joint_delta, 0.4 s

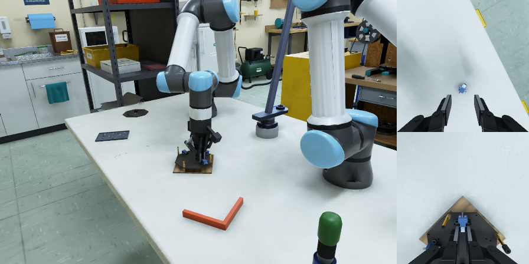R joints 42 26 103 127 92 127, 407 66 815, 1 -5 -100, 100 10 1, 10. L joints -94 -10 137 127 90 56, 174 769 866, 0 0 -100, 50 86 0, 41. Camera 917 860 1295, -50 -78 -38, -83 55 -5

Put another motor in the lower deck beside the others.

R500505502506500500490
